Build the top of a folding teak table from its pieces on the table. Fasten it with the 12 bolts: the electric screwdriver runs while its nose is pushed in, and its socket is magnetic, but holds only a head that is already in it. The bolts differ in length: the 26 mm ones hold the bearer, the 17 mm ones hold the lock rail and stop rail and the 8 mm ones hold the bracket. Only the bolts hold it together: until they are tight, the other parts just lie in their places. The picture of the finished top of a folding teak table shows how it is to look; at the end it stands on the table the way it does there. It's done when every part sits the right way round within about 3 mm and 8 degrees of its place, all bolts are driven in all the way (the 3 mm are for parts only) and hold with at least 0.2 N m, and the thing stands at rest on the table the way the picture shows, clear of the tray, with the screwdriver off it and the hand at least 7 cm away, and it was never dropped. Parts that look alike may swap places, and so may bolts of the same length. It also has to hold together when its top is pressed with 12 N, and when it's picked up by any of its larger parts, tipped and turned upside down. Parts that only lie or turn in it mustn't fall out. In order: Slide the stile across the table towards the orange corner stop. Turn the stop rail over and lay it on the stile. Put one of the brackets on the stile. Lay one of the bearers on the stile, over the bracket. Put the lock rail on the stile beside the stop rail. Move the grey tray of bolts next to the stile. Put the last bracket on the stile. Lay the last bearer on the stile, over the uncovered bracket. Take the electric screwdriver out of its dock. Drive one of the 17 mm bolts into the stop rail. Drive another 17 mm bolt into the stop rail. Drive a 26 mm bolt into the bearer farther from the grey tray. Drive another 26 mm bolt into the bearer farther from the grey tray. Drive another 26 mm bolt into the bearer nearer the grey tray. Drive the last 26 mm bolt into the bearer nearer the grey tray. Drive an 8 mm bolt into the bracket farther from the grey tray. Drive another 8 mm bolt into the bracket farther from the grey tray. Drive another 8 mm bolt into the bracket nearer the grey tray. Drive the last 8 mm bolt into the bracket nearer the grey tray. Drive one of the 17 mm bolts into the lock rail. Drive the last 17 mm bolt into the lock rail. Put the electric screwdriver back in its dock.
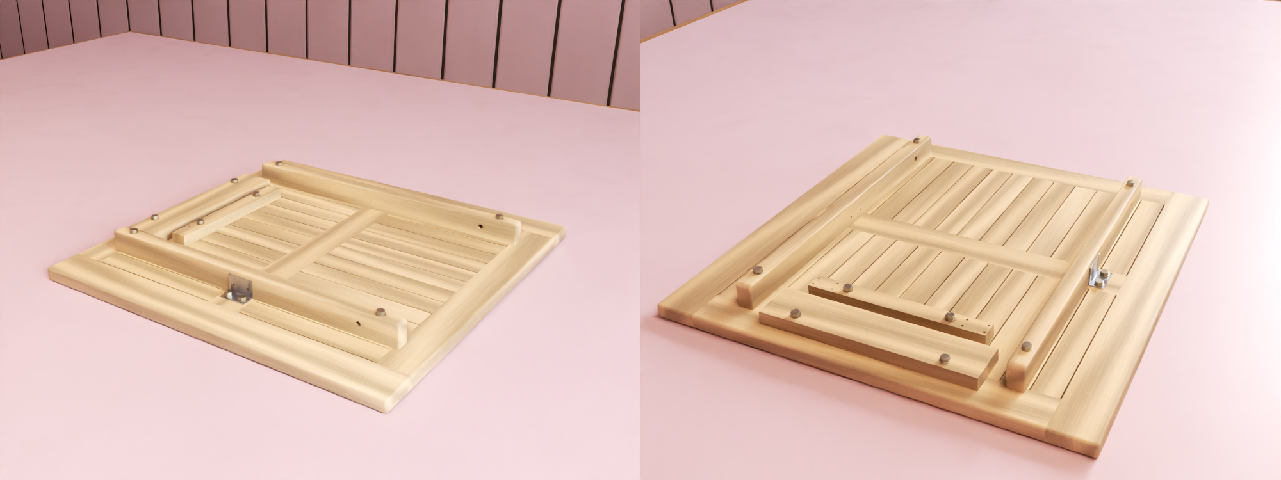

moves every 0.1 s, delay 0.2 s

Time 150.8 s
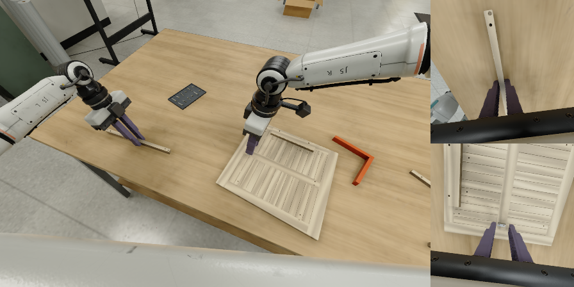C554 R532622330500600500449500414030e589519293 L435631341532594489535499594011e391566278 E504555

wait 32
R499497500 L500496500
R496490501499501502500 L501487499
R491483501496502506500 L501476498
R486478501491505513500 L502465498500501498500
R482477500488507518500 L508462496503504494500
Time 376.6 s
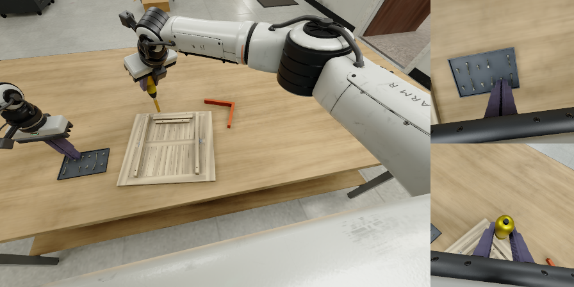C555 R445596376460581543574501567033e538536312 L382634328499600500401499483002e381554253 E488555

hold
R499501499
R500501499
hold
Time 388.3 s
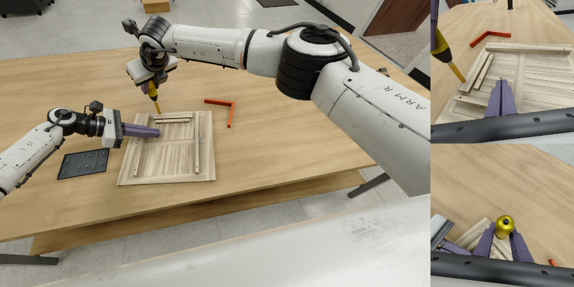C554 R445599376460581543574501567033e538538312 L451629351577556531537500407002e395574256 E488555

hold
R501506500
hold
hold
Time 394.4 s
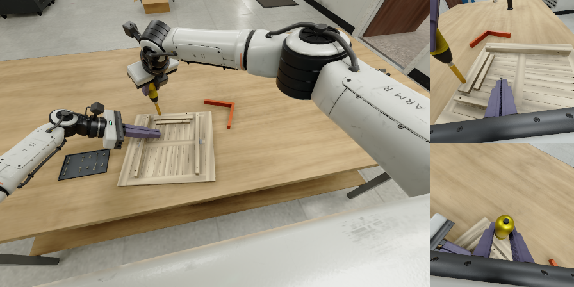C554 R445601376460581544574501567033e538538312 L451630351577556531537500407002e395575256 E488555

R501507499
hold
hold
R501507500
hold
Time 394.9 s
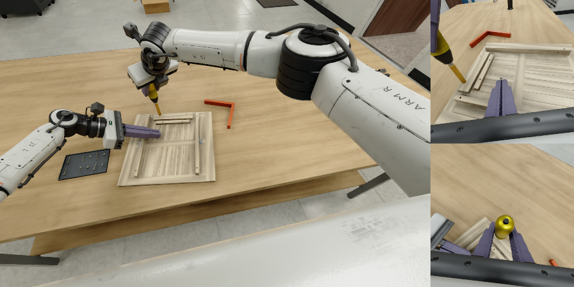C554 R445601376460580544574501567033e538538312 L451630351577556531537500407002e395575256 E488555

hold
R501507499
hold
hold
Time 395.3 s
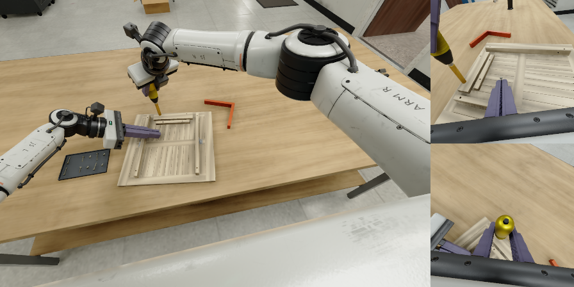C554 R445601376460581543574501567033e538538312 L451630351577556531537500407002e395575256 E488555

hold
hold
R501508500
hold
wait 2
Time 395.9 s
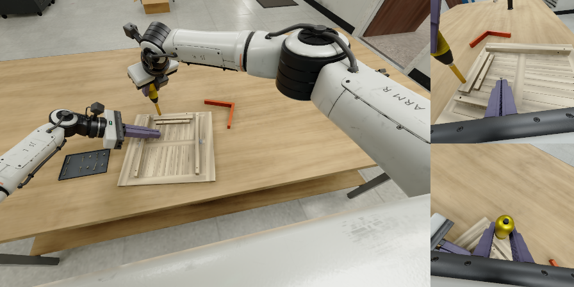C554 R445602376460581544574501567033e538538312 L451630351577556531537500407002e395575257 E488555

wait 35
R501506499
R501502500
R501494500
R501486499
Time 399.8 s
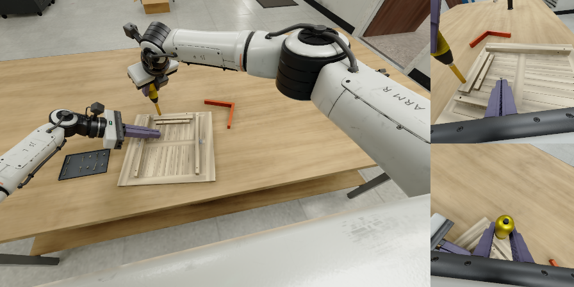C554 R445601376460581544574501567033e538538312 L451630351577556531537500407002e395575256 E488555

R501473499
R500459499 L500500499
R500455499 L501493497500500500500
R502453498 L502482495501501498500
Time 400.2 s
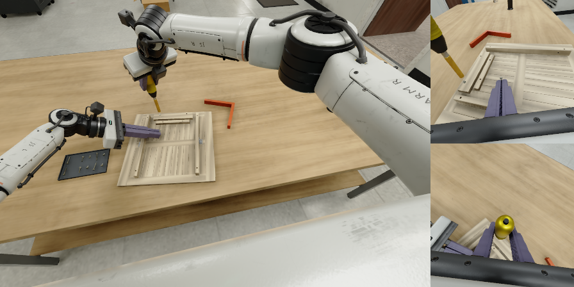C554 R445593376461582543574501567033e538534312 L451630351577556531537500407002e395575256 E488555

R505458490500503500500 L508473488502503493500
R508470476500508500500 L516471475504506485500
R512483465500512499500 L523472464506508479500
R517492458499514499500 L526472459507509477500
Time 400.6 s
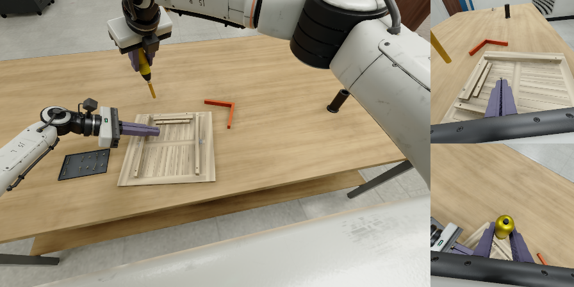C555 R447575372462582544577501564033e540524312 L453622346581550529534499406002e392574253 E488555

R520497453499516500500e513479498 L524475462506508479500
R520498451499516500500 L518481471505506483500
R519497451499516499500 L511488482504504488500
R519496451500517499500 L505495493
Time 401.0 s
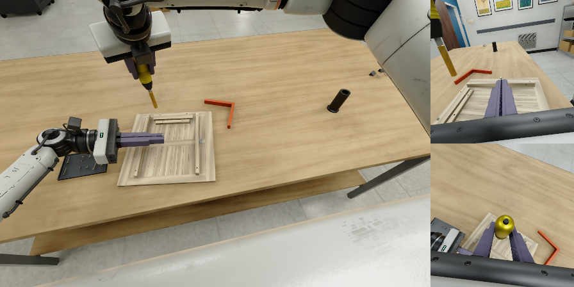C555 R454571354473582551589501546033e547514312 L464610330595521523523499403002e391581242 E488555

R518497454501516500500
R517500461501513500500 L500500500
R513502473500509500500
R507503487500505500500
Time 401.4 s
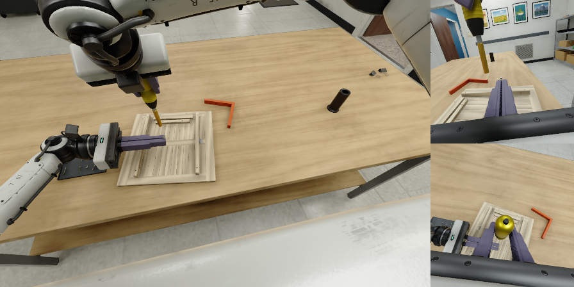C554 R462569334485581557597500524033e546507310 L466608327597513521521500402002e392584239 E488555

R502503496
hold
hold
hold
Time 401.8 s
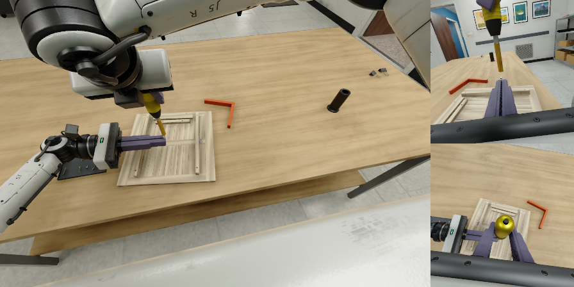C555 R465571329489581558598500518033e545505309 L466608327597513521521500402002e392584239 E488555

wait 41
R499502500
R498505500
R498506500
R499505500
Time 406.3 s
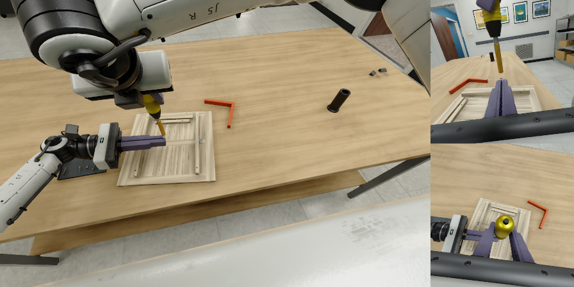C555 R465572329489581558598500518033e544506309 L466608327597513521521500402002e392584239 E488555

R500503499
R499502499
R500501499
R503501499
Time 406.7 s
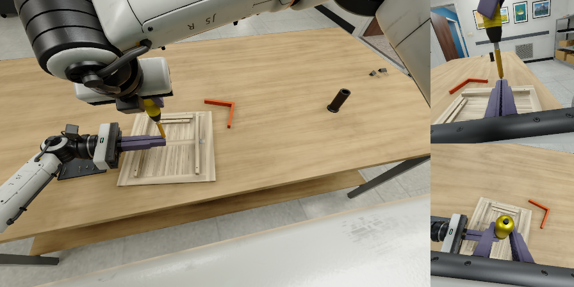C555 R464574329489581558598500518033e544507309 L466608327597513521521500402002e392584239 E488555

hold
R501499502
R499499502
R498500501 L500499500
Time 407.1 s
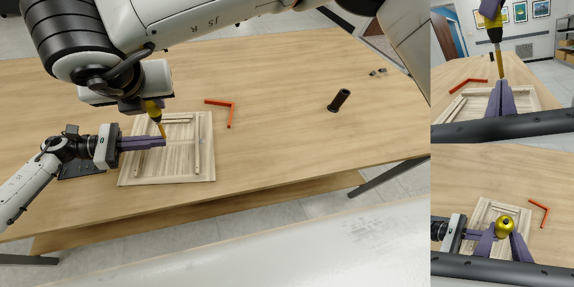C555 R465574328489581558598501518033e544507309 L466608327597513521521500402002e392584239 E488555

R498500499
R499500498
R501500499
R501500500
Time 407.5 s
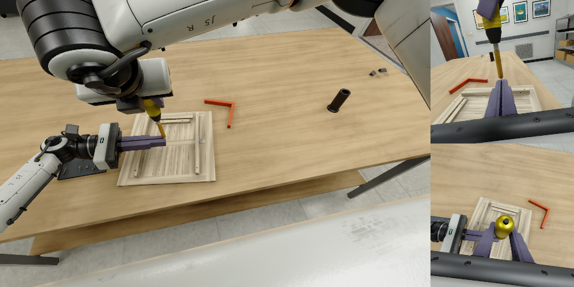C555 R464574329489581558598500518033e544507309 L466608327597513521521500402002e392584239 E488555

R500500501499492500500
R499500500499481500500
R499500498500474500500
R498499498500472500500
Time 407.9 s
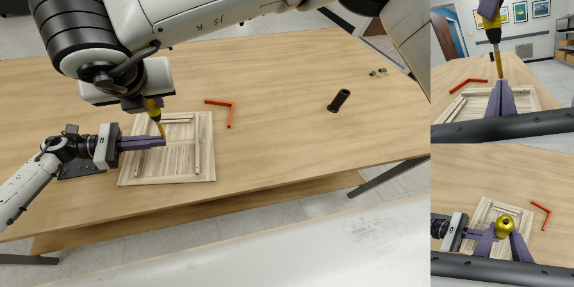C554 R464574329486581557597501523033e546507310 L466608327597513521521500402002e392584239 E488555

R497498498500473499500
R497499498499473499500
R498499498499473500500
R499499498500472500500
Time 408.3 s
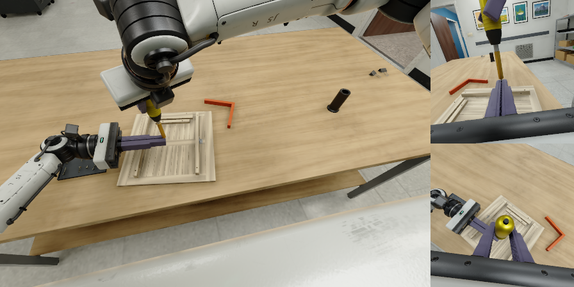C555 R463574328463581545577500563033e560510312 L466608327597513521521500402001e392584239 E488555

R499499497500472500500
R499499498500473500500
R500499499500489500500
R501499500500512500500
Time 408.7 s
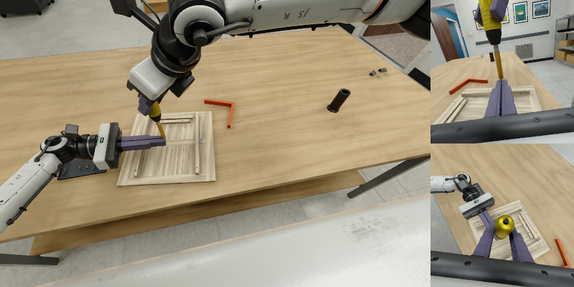C555 R463574327447581526545501589033e572516313 L466608327597513521521500402001e392584239 E488555

R501499500500525499500
R501500501500527499500
R501500501500519500500 L500500500500500500500
hold
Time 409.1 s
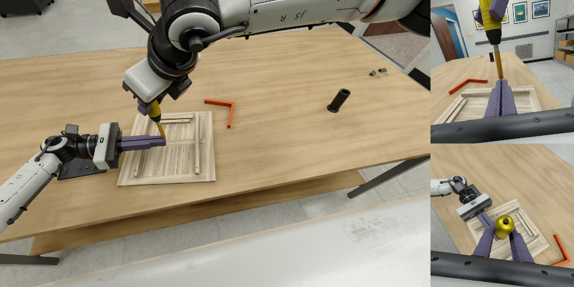C554 R463574328453581535560500580033e570515313 L466608327597513520521500402001e392584239 E488555

hold
R501499500499500500500
L500500500
hold
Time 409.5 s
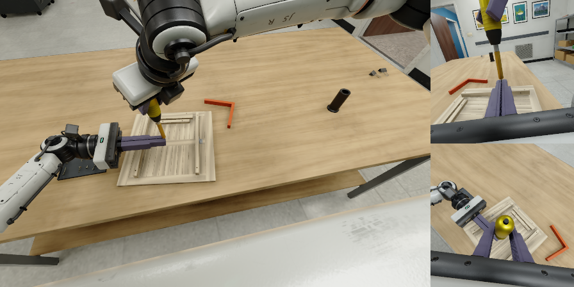C555 R463574328457581540569500572033e566512313 L466608327597513520520500402001e392584239 E488555

hold
R500499499500500500500
hold
hold
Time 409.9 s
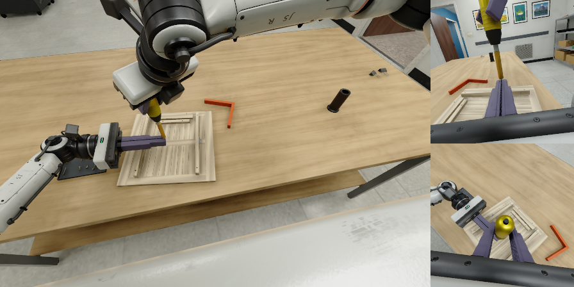C555 R463574328457581540569501572033e566512313 L466608327597513520520500402001e392584239 E488555

hold
hold
hold
hold
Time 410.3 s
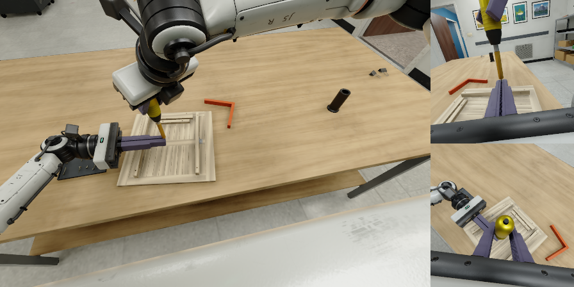C555 R463574328457581540569500572033e566512313 L466608327597513520520500402002e392584239 E488555

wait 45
L500500500500500500514
L500500500500500500508
hold
R501500499
hold
hold
hold
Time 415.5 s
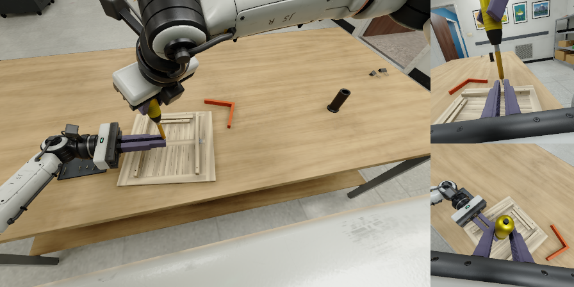C555 R463574328457581540569501572033e566512313 L466608327597513520520500402009e392584239 E488555

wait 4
L498500499
R500499500 L495500499499500500500
R500499501 L486499497498500501500
R501500504e501497500 L477500495496499502500
R505504516500501500500 L474502497490498506500
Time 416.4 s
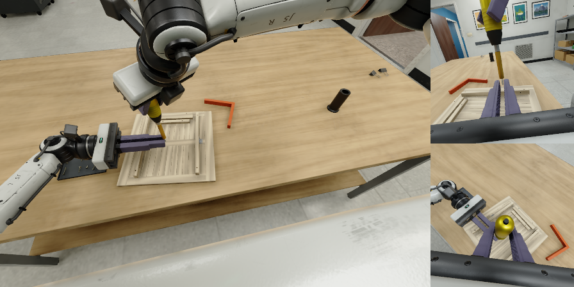C555 R463575328457581540569501572033e566512313 L465608327597513520520500402009e392584239 E488555

R508508530 L476504499483497510500
R509512541500502500500 L477506501479495513500
R508512548 L476508501478494514500
R507512550500502500500 L475509501478492514500
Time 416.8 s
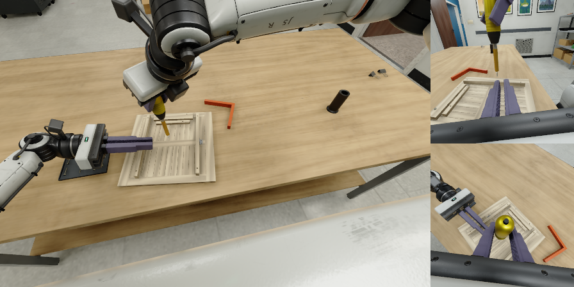C554 R465578335458581540570501572033e568515314 L455609326595524520524487404009e387578238 E488555

R508511552501503501500 L475509501478491514500
R508511551501503501500 L475509502478489514500
R509512548501503500500 L475509502479488514500
R508513543 L475508501480487515500
